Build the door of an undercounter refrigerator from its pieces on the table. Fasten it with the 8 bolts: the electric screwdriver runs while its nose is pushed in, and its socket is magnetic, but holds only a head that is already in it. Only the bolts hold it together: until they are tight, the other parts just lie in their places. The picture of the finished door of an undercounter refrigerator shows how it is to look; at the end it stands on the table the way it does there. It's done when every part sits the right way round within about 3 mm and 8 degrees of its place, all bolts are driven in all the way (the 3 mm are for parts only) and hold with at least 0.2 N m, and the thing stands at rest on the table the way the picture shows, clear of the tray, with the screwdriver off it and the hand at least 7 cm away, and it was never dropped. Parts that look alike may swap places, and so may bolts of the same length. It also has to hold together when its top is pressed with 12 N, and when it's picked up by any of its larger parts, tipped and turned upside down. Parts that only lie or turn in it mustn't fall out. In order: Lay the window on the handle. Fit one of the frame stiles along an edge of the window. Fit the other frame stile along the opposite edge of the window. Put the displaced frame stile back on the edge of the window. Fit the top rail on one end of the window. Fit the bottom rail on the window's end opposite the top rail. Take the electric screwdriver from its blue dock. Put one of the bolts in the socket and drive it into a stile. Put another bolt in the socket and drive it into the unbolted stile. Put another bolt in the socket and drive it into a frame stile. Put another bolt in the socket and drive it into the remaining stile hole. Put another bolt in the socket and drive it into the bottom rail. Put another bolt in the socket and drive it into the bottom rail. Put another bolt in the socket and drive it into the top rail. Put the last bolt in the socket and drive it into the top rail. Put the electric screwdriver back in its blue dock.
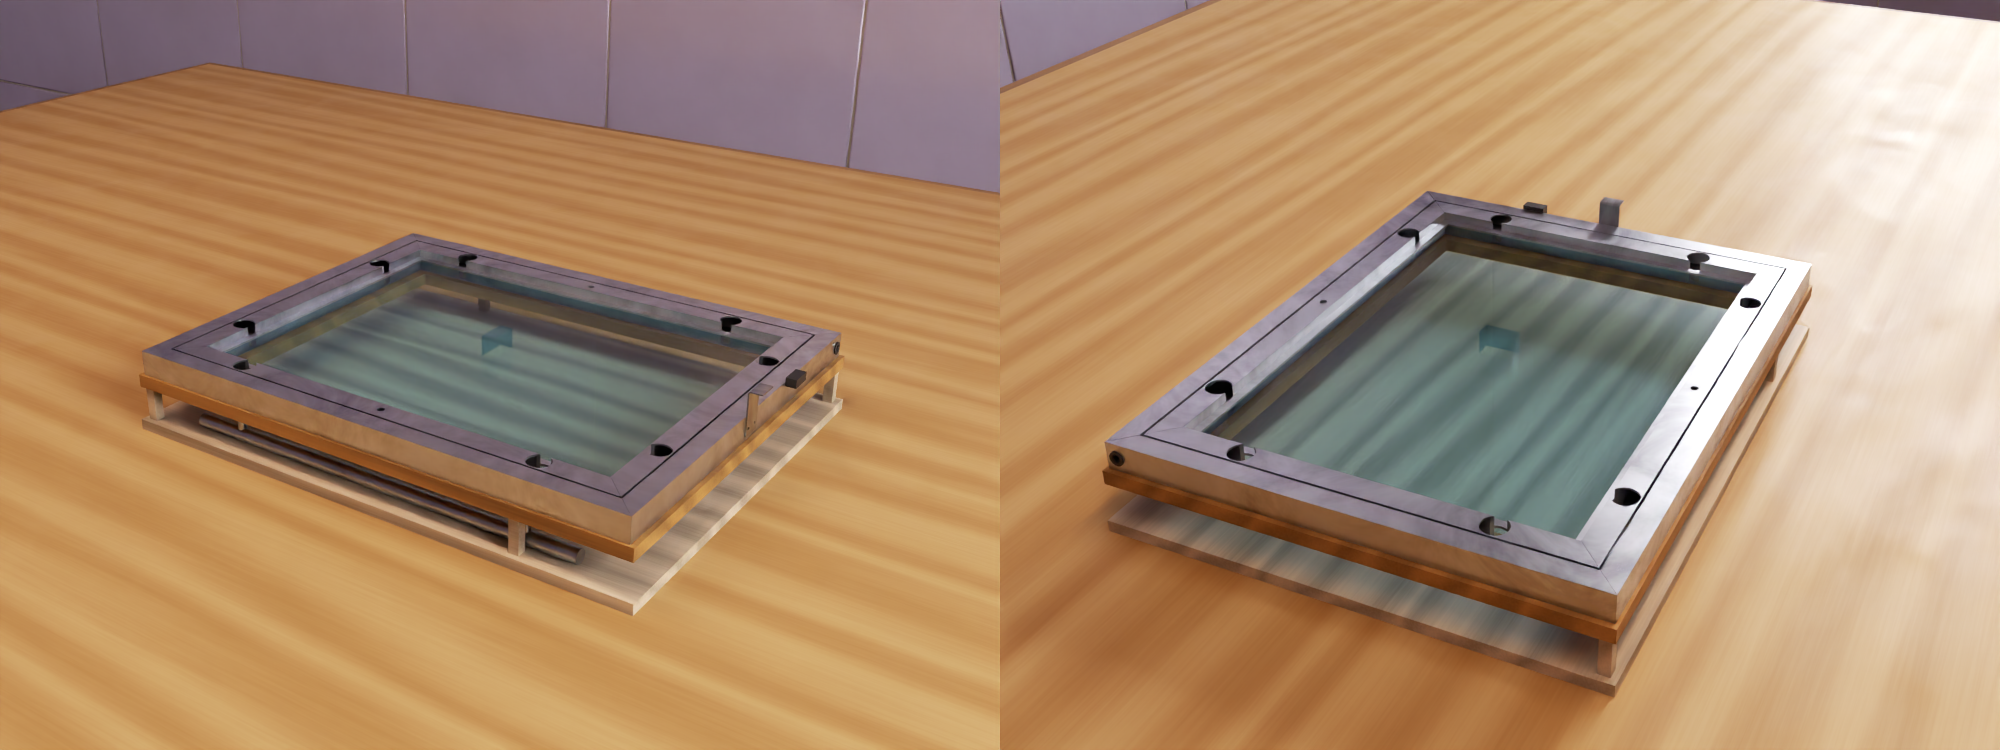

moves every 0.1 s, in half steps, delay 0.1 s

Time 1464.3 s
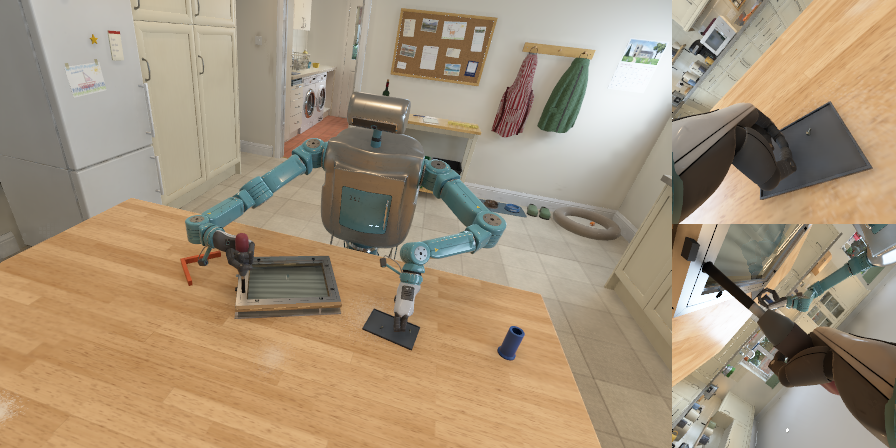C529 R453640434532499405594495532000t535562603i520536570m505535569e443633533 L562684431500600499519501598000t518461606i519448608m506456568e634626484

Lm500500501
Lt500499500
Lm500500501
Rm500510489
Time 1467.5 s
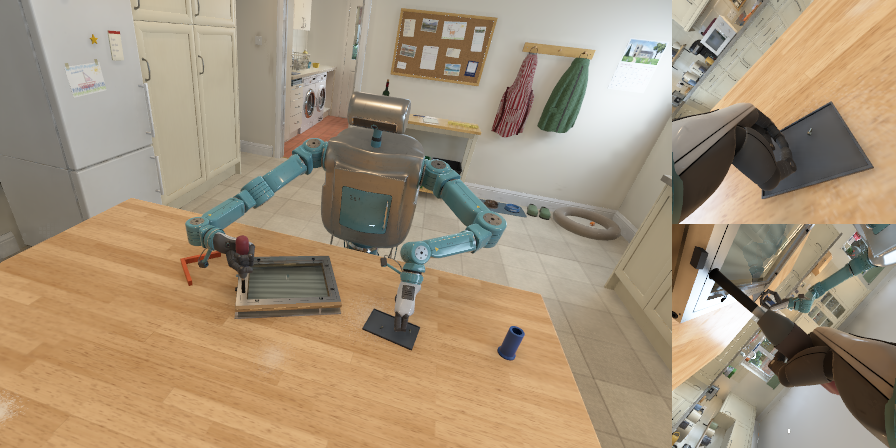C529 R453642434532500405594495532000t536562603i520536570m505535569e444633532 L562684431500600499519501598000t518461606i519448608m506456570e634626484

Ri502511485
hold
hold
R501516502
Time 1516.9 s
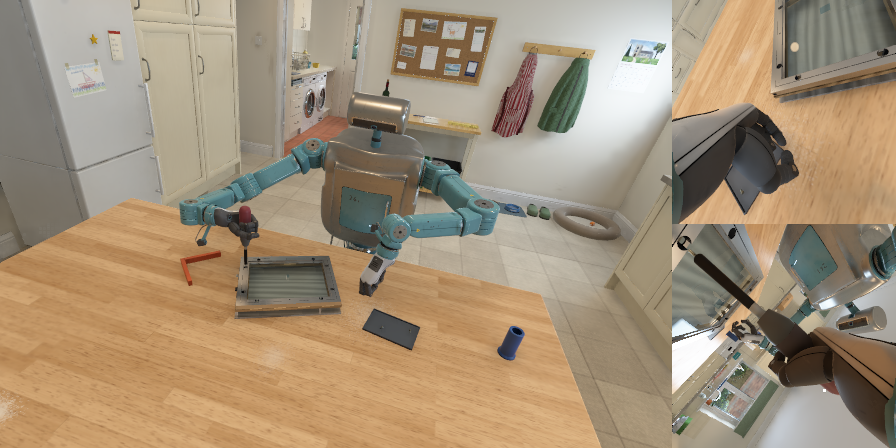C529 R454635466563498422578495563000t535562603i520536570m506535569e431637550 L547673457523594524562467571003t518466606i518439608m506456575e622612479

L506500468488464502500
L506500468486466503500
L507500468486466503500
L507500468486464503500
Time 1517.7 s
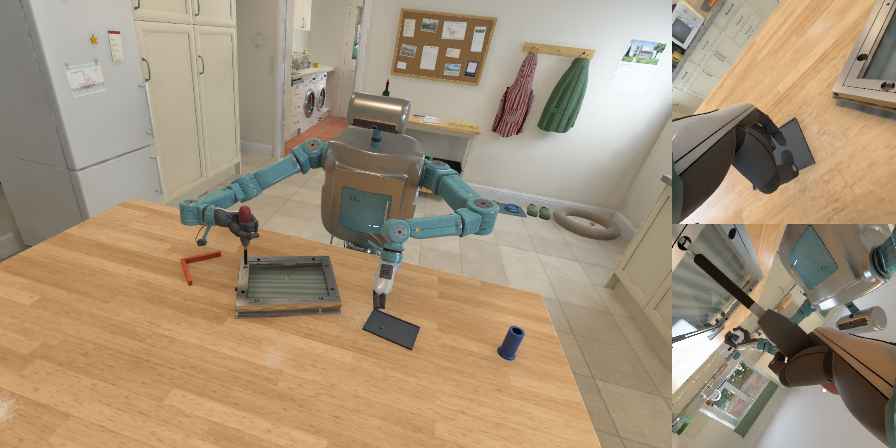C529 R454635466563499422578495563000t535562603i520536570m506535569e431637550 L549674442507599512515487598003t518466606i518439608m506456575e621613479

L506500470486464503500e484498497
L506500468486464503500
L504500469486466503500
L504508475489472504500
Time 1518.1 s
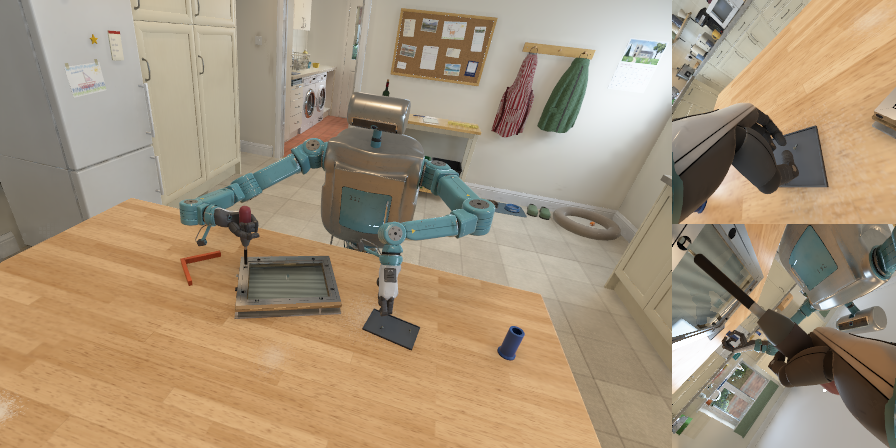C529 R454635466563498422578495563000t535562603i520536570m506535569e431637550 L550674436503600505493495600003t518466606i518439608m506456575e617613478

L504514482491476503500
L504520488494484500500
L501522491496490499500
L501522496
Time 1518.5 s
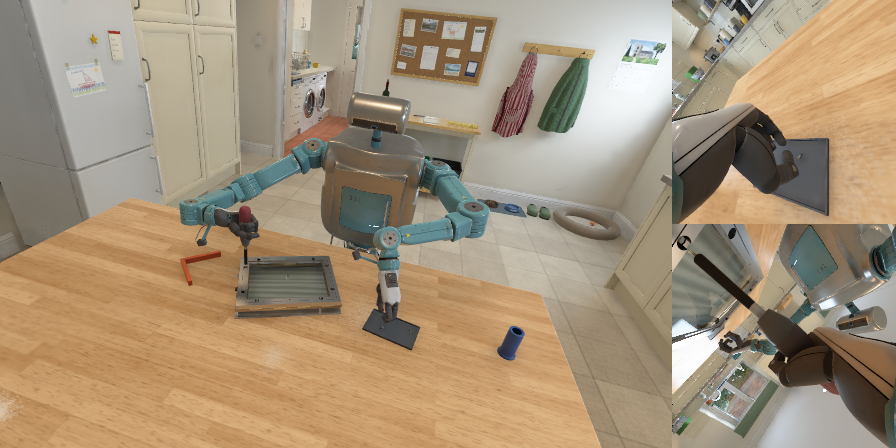C529 R454635466563499422578495563000t535562603i520536570m506535569e431637550 L550678432501600499477501597003t518466606i518439608m506456575e614616478

L500518500
hold
L498502501
hold
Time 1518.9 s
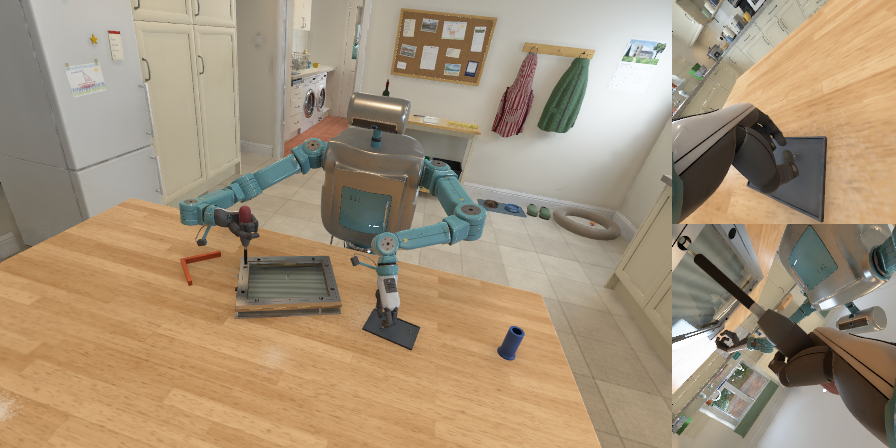C529 R454635466563498422578495563000t535562603i520536570m506535569e431637550 L550680432501600499476502597003t518466606i518439608m506456575e613617478

hold
hold
hold
hold
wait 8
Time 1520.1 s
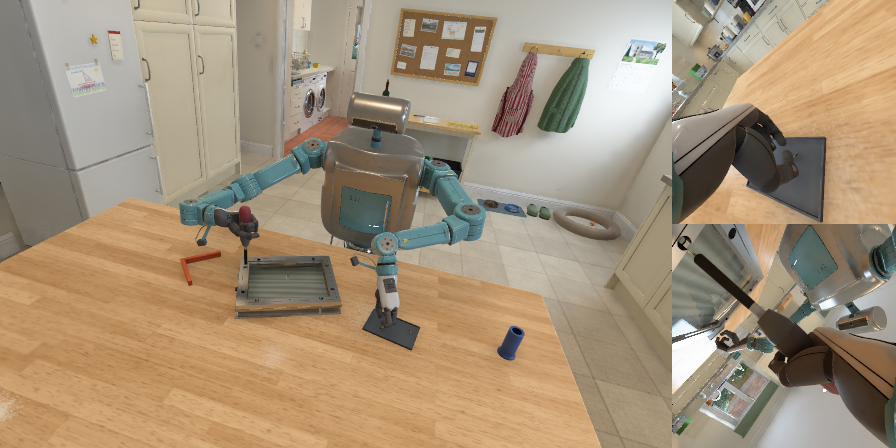C529 R454635466563498422578495563000t535562603i520536570m506535569e431637550 L550680432501600499476502597003t518466606i518439608m506456575e613617478

Ri502511486
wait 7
Rm499510490
hold
hold
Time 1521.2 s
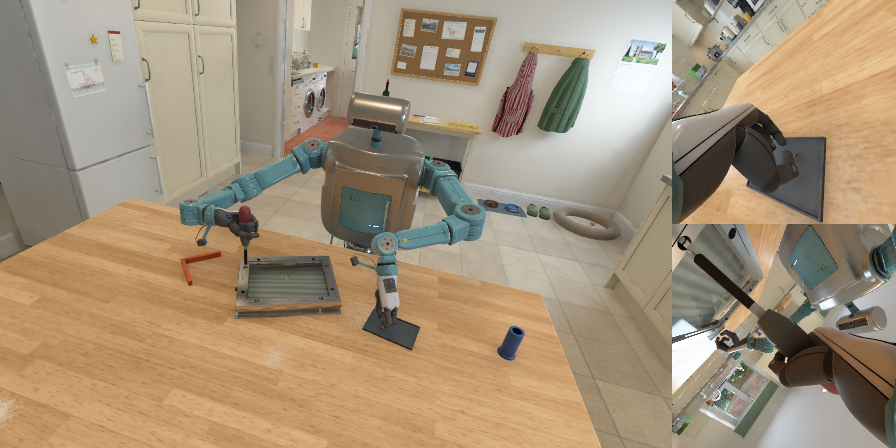C529 R454635466563498422578495563000t535562603i520536570m505535569e431637550 L550680432501600499476502597003t518466606i518439608m506456575e613617478

hold
Rm500510490
hold
Rm501510490
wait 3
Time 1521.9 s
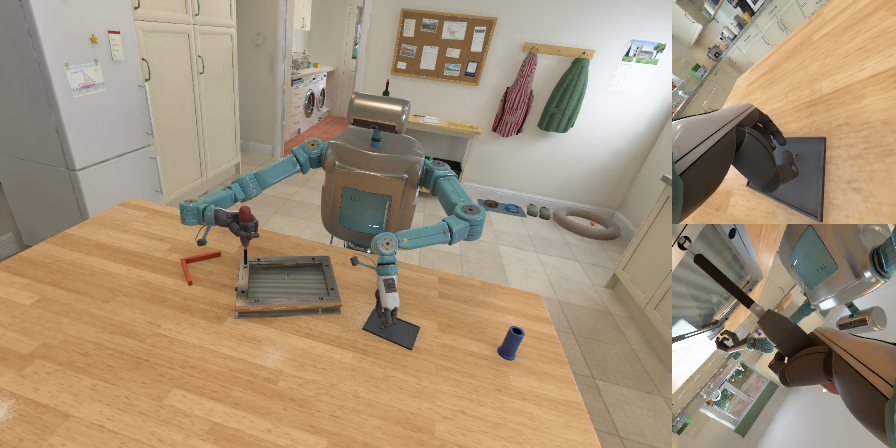C529 R454635466563498422578495563000t535562603i520536570m505535569e431637550 L550680432501600499476502597003t518466606i518439608m506456575e613617478

hold
hold
hold
hold
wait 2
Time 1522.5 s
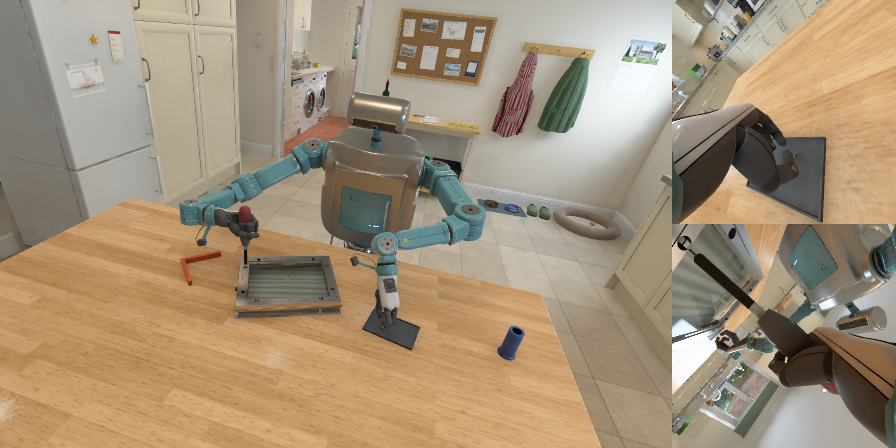C529 R454635466563498422578495563000t535562603i520536570m505535569e431637550 L550680432501600499476502597003t518466606i518439608m506456575e613617478

hold
hold
hold
hold
Rm500509490
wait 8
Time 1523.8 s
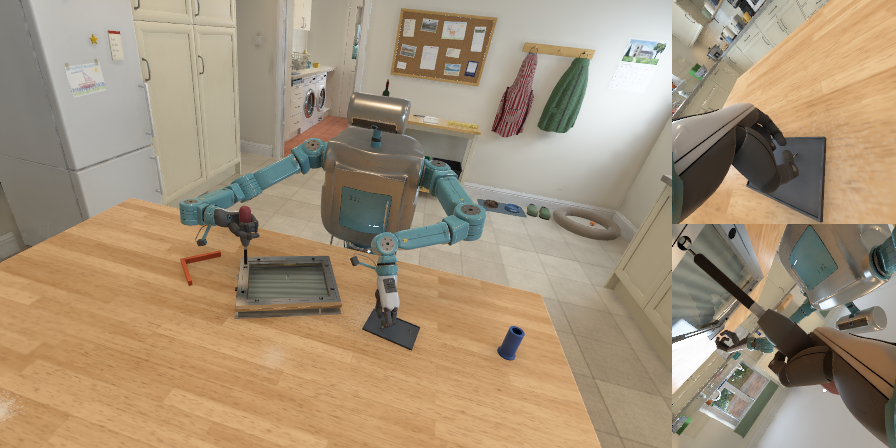C529 R454635466563498422578495563000t535562603i520536570m505535569e431637550 L550680432501600499476502597003t518466606i518439608m506456575e613617478

hold
hold
hold
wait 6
Ri501511486
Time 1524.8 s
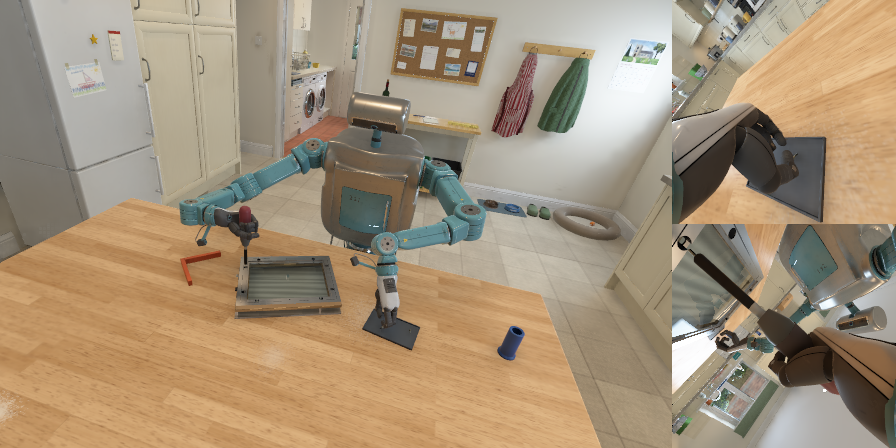C529 R454635466563498422578495563000t535562603i520536570m505535569e431637550 L550680432501600499476502597003t518466606i518439608m506456575e613617478

hold
hold
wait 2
R500500500
R500502500502500499500 L503504501500502500500
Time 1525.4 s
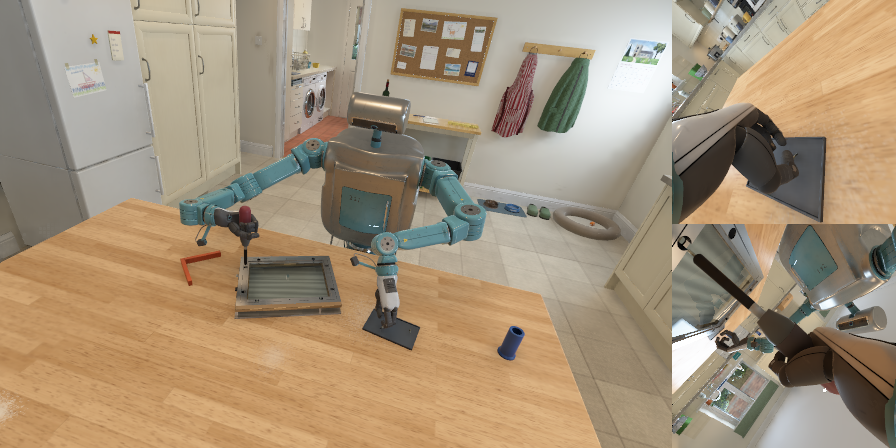C529 R454635466563498422578495563000t535563603i519536570m505535569e431637550 L550680432501600499476502597003t518466606i518439608m506456575e613617478

R500504500i502511486 L503508501500504500500
R498508501 L500514500500508500500
R498510501503500501500 L500520500500510500500
R500510500 L502524499501510502500e507504502
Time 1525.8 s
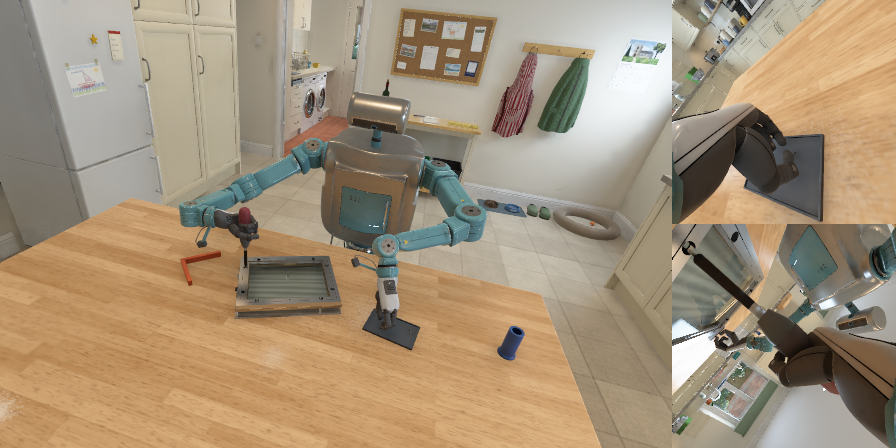C529 R453637466563499422577494563000t535563603i520536570m505535569e431638550 L550683432501600499481502598003t518466606i518439608m506456575e614619478

R502508499 L503522501501508502500
R501508502m501509489 L503516501500506500500
R500508500 L500514500
R498506501 L499510498
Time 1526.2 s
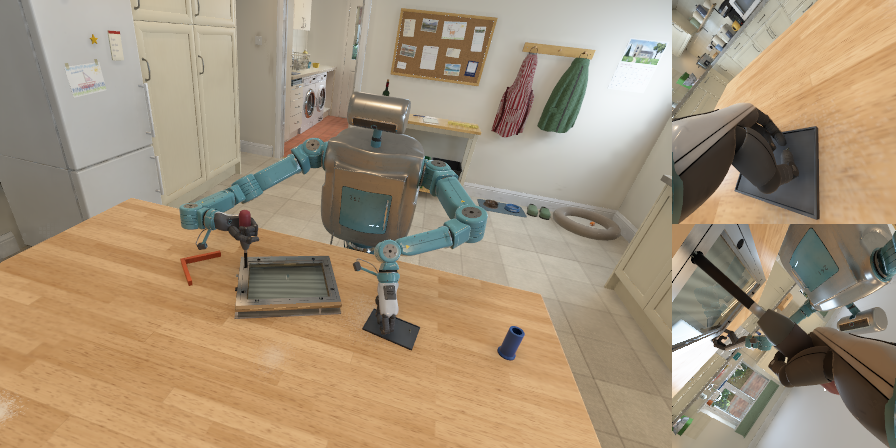C529 R453639466563499422577494563000t535563603i520536570m506535569e432638550 L551687432501600499486501599003t518466606i518439608m506456575e615620478

R500504500 L500506500
R500506500 Li500501500
R500506500 L500504500t500495500i500505500
R501504502
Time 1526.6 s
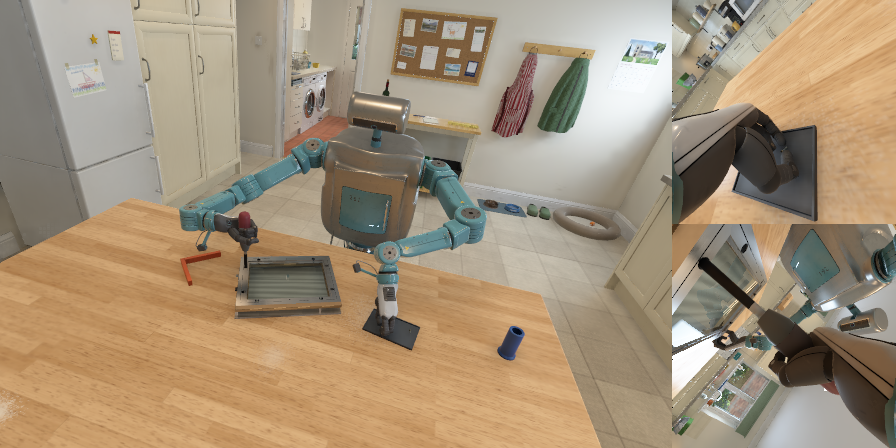C529 R453640466563499422577494563000t535563603i520536570m506535569e432639550 L551687432501600499486502599002t518466606i518441608m506456575e615620479

R501502502 Lt500496500i500505500
R500500500 L501502502i501505500
R500500500502500499500 Lt500499500i501505500
hold
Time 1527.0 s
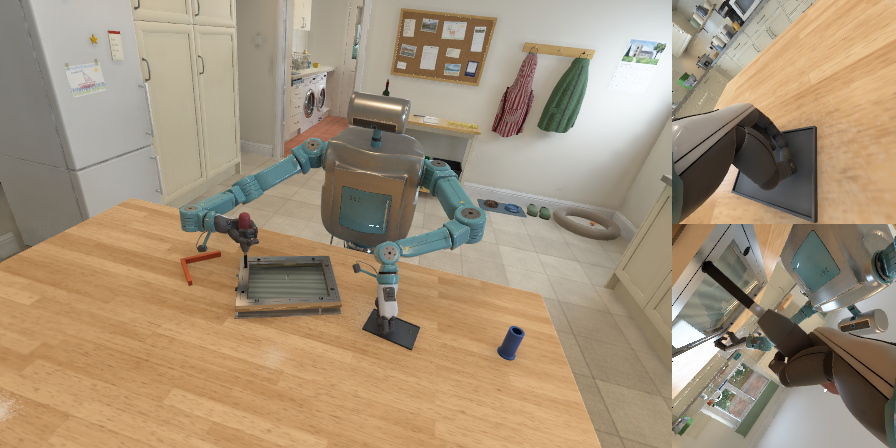C529 R453640466563499422577494563000t535563603i520536570m506535569e432639550 L551687432501600499486501599000t518461606i519447608m506456575e615620479

R500498500 Lt500497500
Rm500510490 Lt500500499
Lt500498498i500502498m500500497
Li500503498
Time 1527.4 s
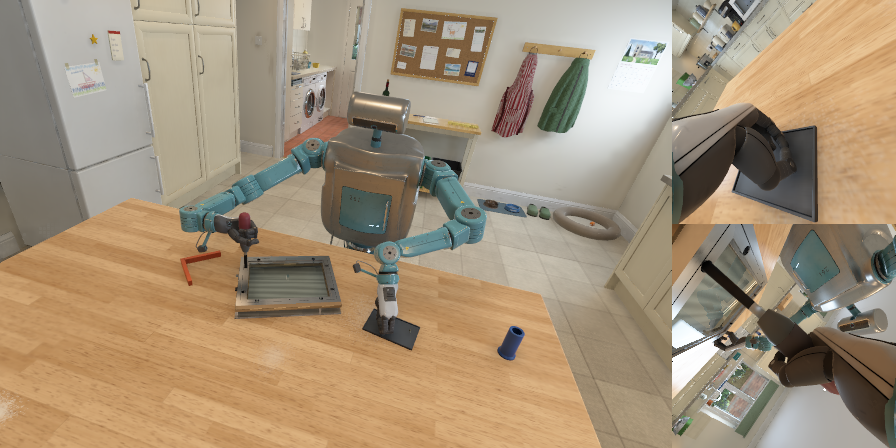C529 R453640466563499422577494563000t535563603i520536570m506535569e432639550 L551687432501600499486501599000t518461606i519448608m506456574e615620479

Lt500497499m500500497
Lm500500497
Li501503499m500500497
Lm500500497
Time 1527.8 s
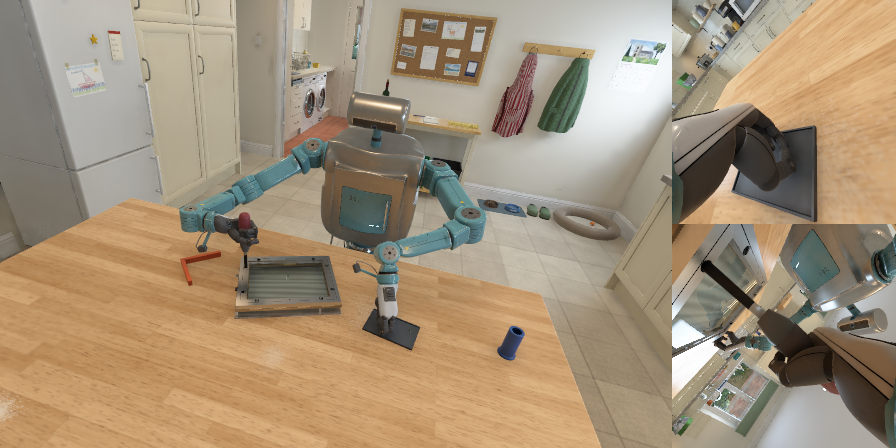C529 R453640466563498422577494563000t535563603i520536570m506535569e432639550 L551687432501600499486501599000t518461606i519448608m507456570e615620479

Lm500500497
L500498500t500498499m500500497
L500492500i500502499
L500486500t500499500
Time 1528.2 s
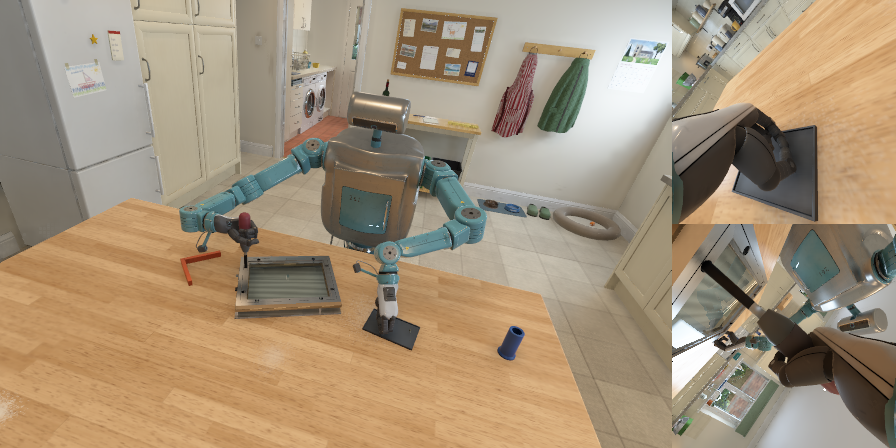C529 R453640466563499422577494563000t535563603i520536570m506535569e432639550 L551687432501600499486501599000t518461606i520448608m507456566e615620478

L500482500m500500501
L500484500m500500502
Rm500509490 L500488500
L500492500m500500502
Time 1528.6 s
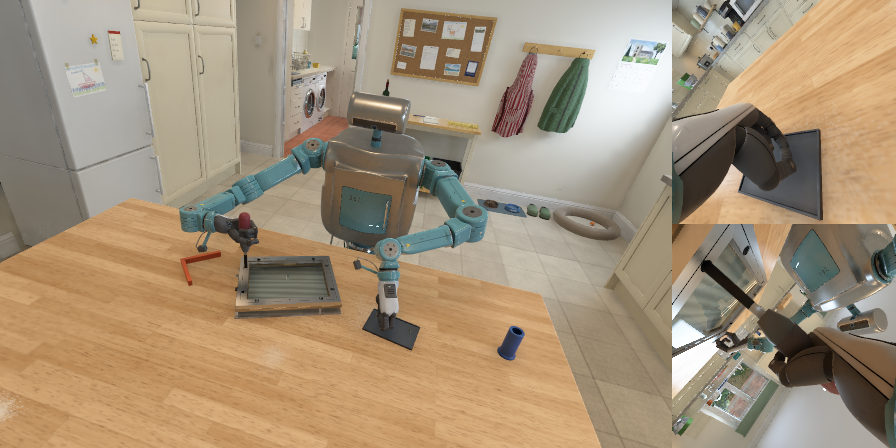C529 R453640466563499422577494563000t535563603i520536570m506535569e432639550 L551684432501600499486501599000t518461606i520448608m507456568e616618478

hold
Ri502511486
hold
Lm500500501
R500500500
R500504500
R500510500
R500516500
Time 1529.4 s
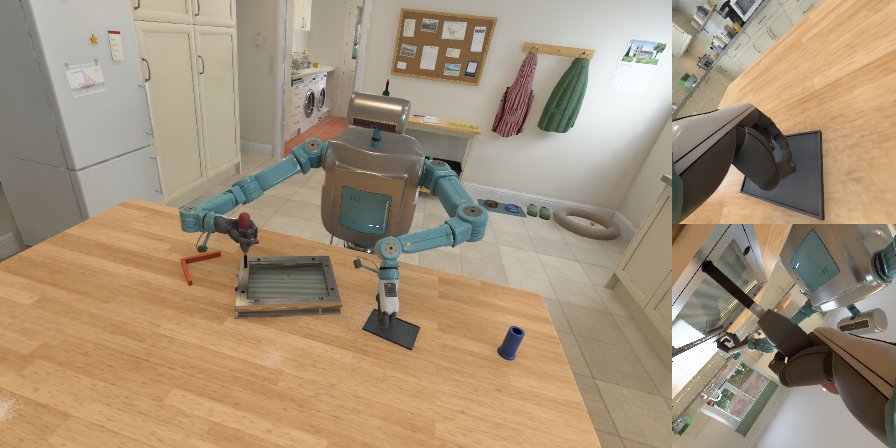C529 R453640466563498422577494563000t535563603i520536570m505535569e432639549 L551683432501600499486501599000t518461606i520448608m507456570e616618478

R500516500
hold
hold
R500512500
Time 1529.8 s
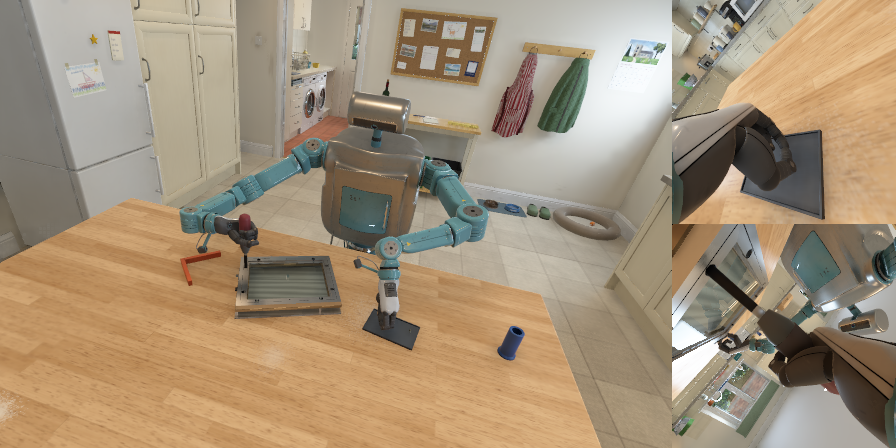C529 R453642466563499422577494563000t535563603i520536570m505535569e432639549 L551684432501600499486501599000t518461606i520448608m507456570e616618478

L500500500
hold
R499512503
hold
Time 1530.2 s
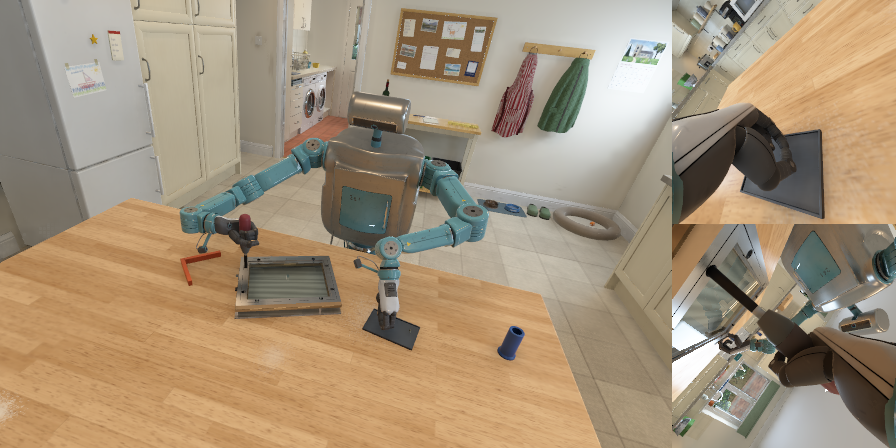C529 R453642466563500422577494563000t535563603i520536570m505535569e432639549 L551684432501600499486501599000t518461606i520448608m507456570e616618478

R498514501
hold
Lt501500500
hold
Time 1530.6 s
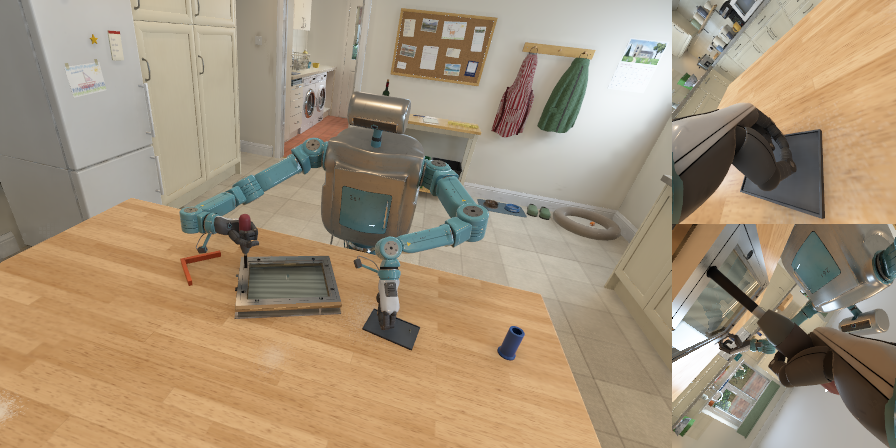C529 R453642466563500422577494563000t535563603i520536570m505535569e433639549 L551683432501600499486501599000t518461606i520448608m507456570e616618478

hold
Li500501499
Lt500499499
hold
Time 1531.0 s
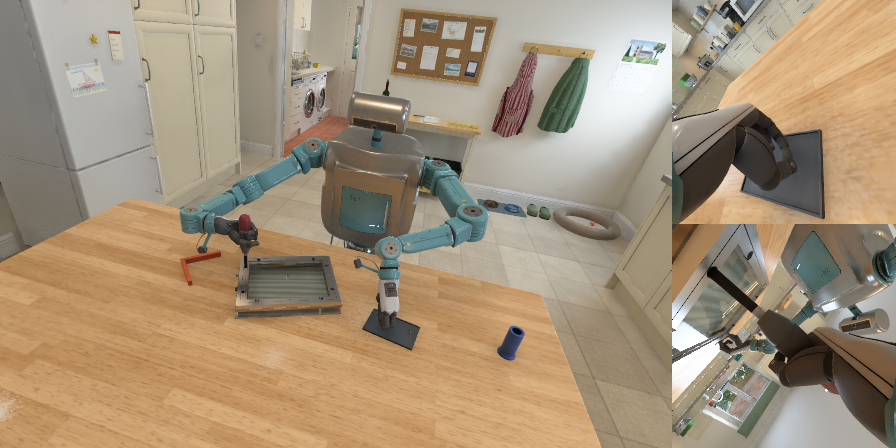C529 R453642466563500422577494563000t535563603i520536570m505535569e433639549 L551684432501600499486501599000t518462606i519449608m507456570e616618478

hold
R501514502
hold
hold
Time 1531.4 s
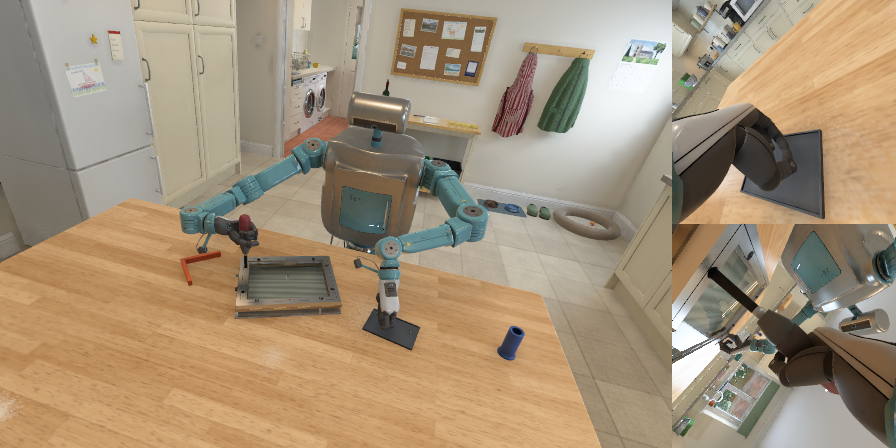C529 R454642466563500422577494563000t535563603i520536570m505535569e432639549 L551683432501600499486501599000t518462606i519448608m507456570e616618478

R498514501
hold
hold
hold
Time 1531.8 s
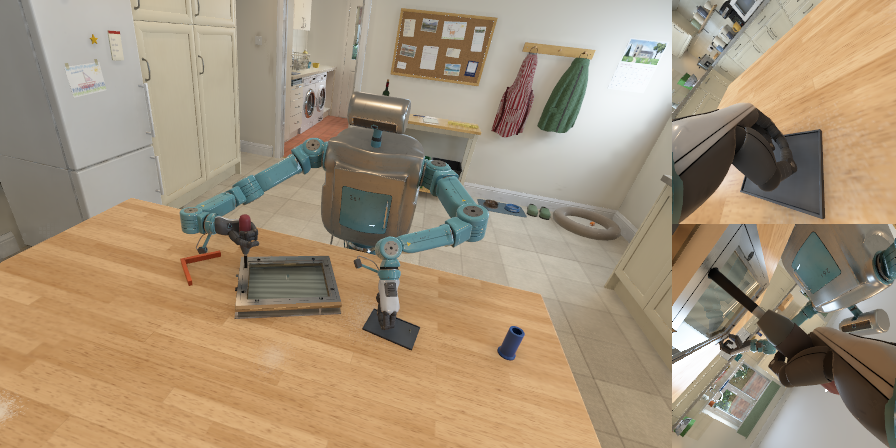C529 R453642466563500422577494563000t535563603i520536570m505535569e433639549 L551683432501600499486501599000t518462606i519448608m507456570e616618478

hold
R498514501m501509490 Lt499499500
hold
hold
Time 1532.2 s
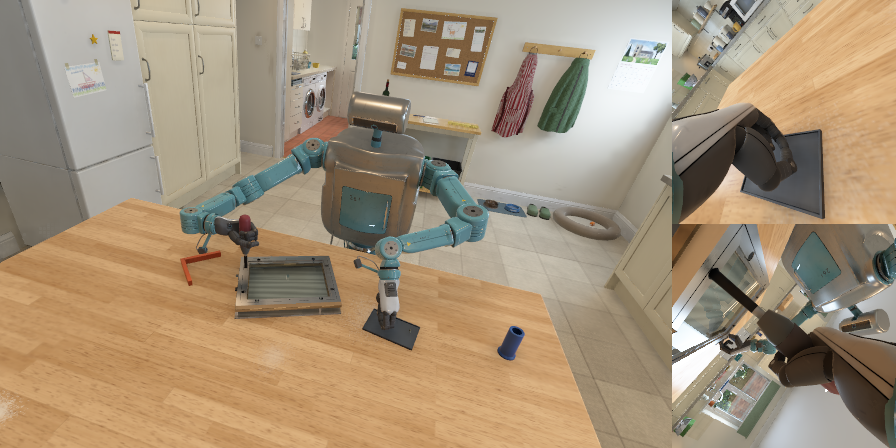C529 R453642466563500422577494563000t535563603i520536570m505535569e433639549 L551683432501600499486501599000t518462606i519448608m507456570e616618478

R501514502
Li500502499
hold
R498514501
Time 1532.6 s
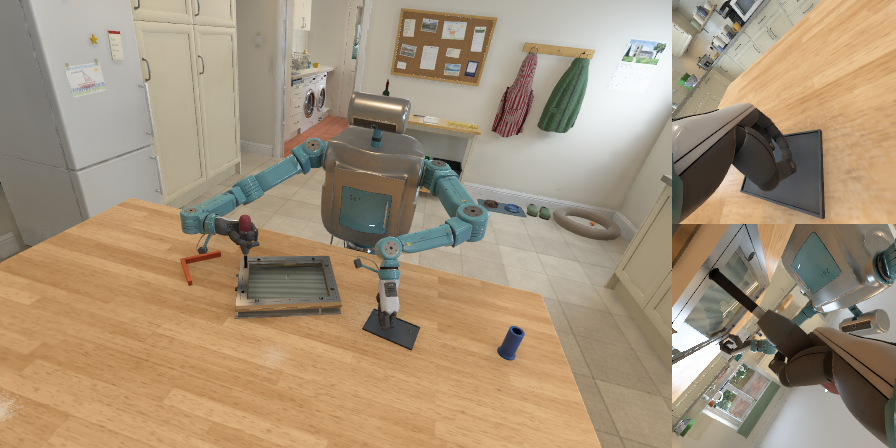C529 R453642466563500422577494563000t535563603i520536570m506535569e433639549 L551683432501600499486501599000t517462606i519448608m507456570e616618478

hold
hold
hold
hold
